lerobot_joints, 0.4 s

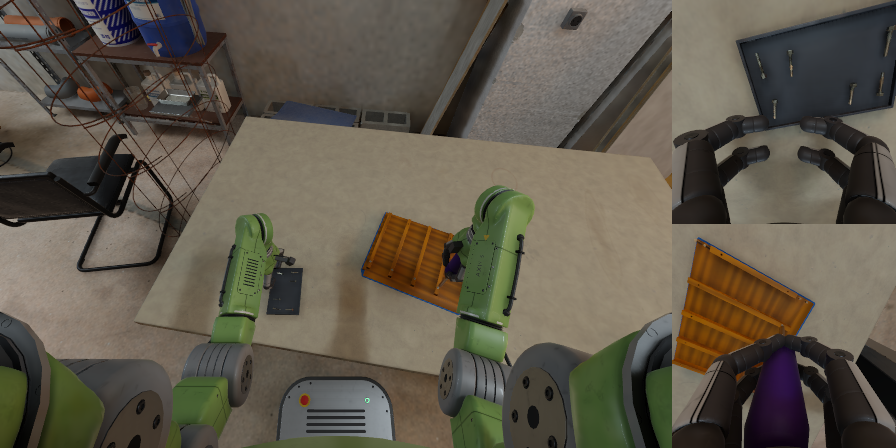R joints 19 -30 72 71 120 147 -83, 412 -311 925, -1 0 -100, -100 -8 1, 0, tips 20 -5 143, 18 7 144, -18 12 145, -18 -19 146. L joints 0 -14 45 61 142 112 130, 466 205 776, 1 4 -100, -97 24 0, 30, tips 18 23 130, 18 -23 130, -18 -23 130, -18 23 130. Torso joints 757. Base. Head 0 56. Camera 104 -1 1592, 56 0 -83, 0 -100 0
{"right_j1.pos": 18.7, "right_j2.pos": -30.4, "right_j3.pos": 71.9, "right_j4.pos": 70.6, "right_j5.pos": 120.4, "right_j6.pos": 146.7, "right_j7.pos": -82.9, "right_grip.pos": 0, "right_thumb_x.pos": 20.2, "right_thumb_y.pos": -5.3, "right_thumb_z.pos": 142.6, "right_index_x.pos": 18.4, "right_index_y.pos": 6.7, "right_index_z.pos": 144.0, "right_middle_x.pos": -18.4, "right_middle_y.pos": 11.6, "right_middle_z.pos": 145.0, "right_ring_x.pos": -18.4, "right_ring_y.pos": -18.6, "right_ring_z.pos": 146.3, "left_j1.pos": -0.2, "left_j2.pos": -14.1, "left_j3.pos": 44.7, "left_j4.pos": 61.3, "left_j5.pos": 141.7, "left_j6.pos": 111.5, "left_j7.pos": 129.9, "left_grip.pos": 24, "left_thumb_x.pos": 18.5, "left_thumb_y.pos": 22.8, "left_thumb_z.pos": 130.3, "left_index_x.pos": 18.4, "left_index_y.pos": -22.9, "left_index_z.pos": 130.1, "left_middle_x.pos": -18.4, "left_middle_y.pos": -22.8, "left_middle_z.pos": 130.2, "left_ring_x.pos": -18.4, "left_ring_y.pos": 23.1, "left_ring_z.pos": 130.2, "t1.pos": 756.9, "forward.pos": 0.0, "left.pos": 0.0, "turn_left.pos": 0.0, "pan.pos": 0.0, "tilt.pos": 56.0}

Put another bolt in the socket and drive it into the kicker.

{"right_j1.pos": 18.6, "right_j2.pos": -30.5, "right_j3.pos": 72.1, "right_j4.pos": 70.5, "right_j5.pos": 120.2, "right_j6.pos": 146.8, "right_j7.pos": -83.0, "right_grip.pos": 0, "right_thumb_x.pos": 18.4, "right_thumb_y.pos": 4.1, "right_thumb_z.pos": 137.0, "right_index_x.pos": 18.4, "right_index_y.pos": -15.2, "right_index_z.pos": 131.7, "right_middle_x.pos": -18.4, "right_middle_y.pos": -12.3, "right_middle_z.pos": 132.3, "right_ring_x.pos": -18.4, "right_ring_y.pos": 10.1, "right_ring_z.pos": 132.9, "left_j1.pos": -0.1, "left_j2.pos": -13.1, "left_j3.pos": 42.4, "left_j4.pos": 60.5, "left_j5.pos": 143.3, "left_j6.pos": 108.5, "left_j7.pos": 131.1, "left_grip.pos": 25, "left_thumb_x.pos": 18.5, "left_thumb_y.pos": 23.3, "left_thumb_z.pos": 130.4, "left_index_x.pos": 18.4, "left_index_y.pos": -23.7, "left_index_z.pos": 130.3, "left_middle_x.pos": -18.4, "left_middle_y.pos": -23.6, "left_middle_z.pos": 130.5, "left_ring_x.pos": -18.4, "left_ring_y.pos": 24.0, "left_ring_z.pos": 130.5, "t1.pos": 757.1, "forward.pos": -0.2, "left.pos": -0.1, "turn_left.pos": 0.0, "pan.pos": 0.0, "tilt.pos": 56.0}
